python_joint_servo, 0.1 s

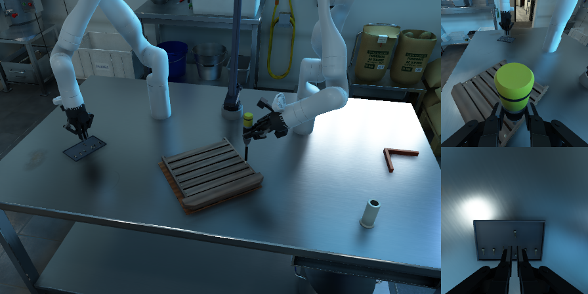R joints -27 32 15 118 -15 32 -65, 360 -558 67, 0 1 -100, -89 47 1, 8. L joints -2 31 7 120 -60 69 -28, 393 129 190, -11 -80 -59, -99 15 -1, 31. Camera 1415 219 914, -78 -15 -61, -19 98 0
right.servo_j([-0.468, 0.551, 0.259, 2.066, -0.266, 0.563, -1.138])
right.gripper.move(0.008)
left.servo_j([-0.041, 0.543, 0.119, 2.094, -1.056, 1.203, -0.495])
left.gripper.move(0.031)

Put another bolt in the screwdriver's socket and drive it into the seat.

right.servo_j([-0.467, 0.572, 0.252, 2.085, -0.280, 0.514, -1.137])
right.gripper.move(0.009)
left.servo_j([-0.042, 0.543, 0.119, 2.093, -1.055, 1.205, -0.495])
left.gripper.move(0.000)
